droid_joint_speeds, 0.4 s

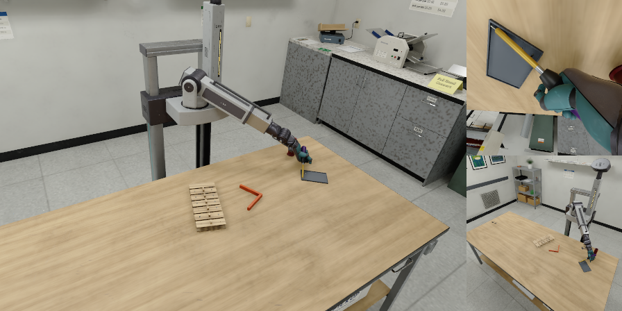R joints -43 67 103 29 -19 160, 571 509 821, 70 71 -6, -18 10 -98, 0, tips 36 65 101, 19 31 73, 5 29 74, -8 26 68, -20 28 67. Torso joints 675. Base. Camera 1591 -749 1815, -69 47 -55, 53 85 6

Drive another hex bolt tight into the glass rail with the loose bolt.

[-0.01, 0.03, -0.007, -0.06, -0.02, 0.06, 1.00, 0.000, 0.000, 0.000, 0.000, 0.000, 0.000, 0.000, 0.000, 0.000, 0.000, 0.004, 0.002, 0.001, 0.000, -0.003, 0.000, 0.000, 0.000, 0.000]
